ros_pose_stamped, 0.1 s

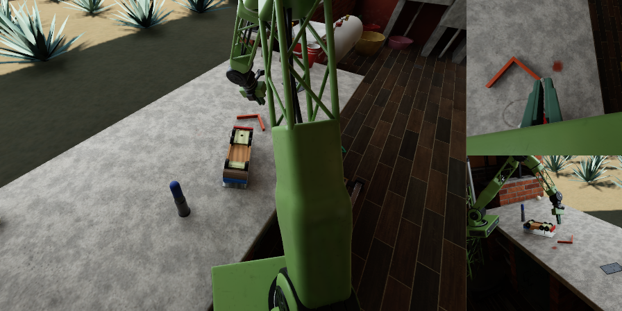R 838 -75 167, 20 -52 -83, -58 -74 33, 6. Base. Head -8 48. Camera 18 184 740, 66 -9 -74, -14 -99 0
pose: {position: {x: 0.8378, y: -0.0747, z: 0.1668}, orientation: {x: 0.918, y: -0.273, z: 0.175, w: 0.230}}
gripper: {position: 0.0058}
base: {forward: 0.0000, left: 0.0000, turn_left: 0.000}
head: {pan: -0.138, tilt: 0.838}

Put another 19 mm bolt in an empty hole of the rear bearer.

pose: {position: {x: 0.7998, y: -0.0384, z: 0.1620}, orientation: {x: 0.875, y: -0.399, z: 0.189, w: 0.196}}
gripper: {position: 0.0000}
head: {pan: -0.136, tilt: 0.838}
